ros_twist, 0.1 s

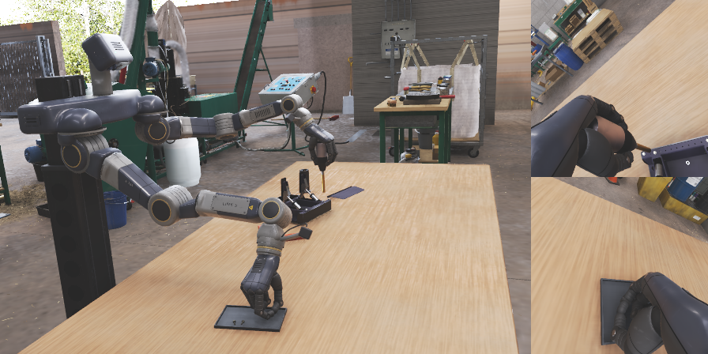R 649 -425 2, 21 -1 -98, -44 -89 -9, 0, tips 18 41 105, 19 54 107, 7 45 65, -10 42 58, -22 41 53. L 670 338 195, 0 0 -100, -98 18 0, 27, tips 14 -24 124, 24 -66 125, 6 -66 125, -10 -43 56, -22 -42 51. Base. Camera 913 -1442 580, -24 94 -23, 97 23 -6

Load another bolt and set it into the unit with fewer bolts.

right_twist: {linear: {x: -0.004, y: 0.000, z: 0.035}, angular: {x: 0.00, y: 0.00, z: 0.00}}
right_gripper: {position: 0.000}
right_thumb: {thumb_x: 0.000, thumb_y: 0.000, thumb_z: 0.000}
right_index: {index_x: 0.000, index_y: 0.000, index_z: 0.000}
right_middle: {middle_x: 0.000, middle_y: 0.000, middle_z: 0.000}
right_ring: {ring_x: 0.000, ring_y: 0.000, ring_z: 0.000}
right_little: {little_x: 0.000, little_y: 0.000, little_z: 0.000}
left_twist: {linear: {x: 0.000, y: 0.000, z: 0.000}, angular: {x: 0.00, y: 0.00, z: 0.00}}
left_gripper: {position: 0.013}
left_thumb: {thumb_x: 0.000, thumb_y: 0.000, thumb_z: 0.000}
left_index: {index_x: 0.000, index_y: 0.000, index_z: 0.000}
left_middle: {middle_x: 0.000, middle_y: 0.000, middle_z: 0.000}
left_ring: {ring_x: 0.000, ring_y: 0.000, ring_z: 0.000}
left_little: {little_x: 0.000, little_y: 0.000, little_z: 0.000}
cmd_vel: {linear: {x: 0.000, y: 0.000}, angular: {z: 0.00}}
